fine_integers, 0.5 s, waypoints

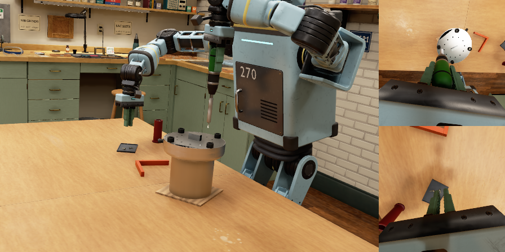R 411 -397 131, 4 4 -100, 98 17 4, 10. L 381 139 437, 0 -3 -100, -18 -98 3, 35. Base. Camera 1149 1227 572, -52 -82 -24, -85 52 8
41085,-39679,13057,-20154,-24071,-887,1032,38098,13913,43693,30996,-2797,-32,3474,0,0,0

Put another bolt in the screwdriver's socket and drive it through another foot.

40673,-44961,5434,-20637,-25689,2210,1032,37806,14824,41141,31362,-2950,-142,2479,5,-14,0
